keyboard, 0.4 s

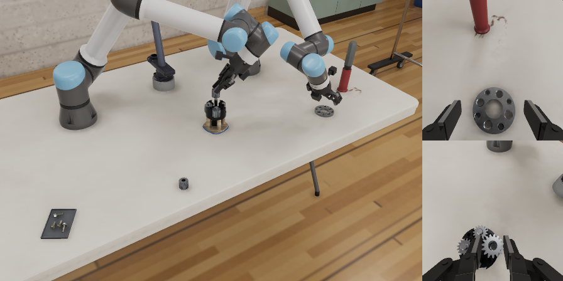R 37 814 1393, -63 77 -4, -4 2 100, 31. L 486 916 1477, 41 79 45, 74 1 -68, 85. Camera 985, 1 61 79, 100 -1 0

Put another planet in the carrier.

R> f2 x12 L> d4 f15 w3
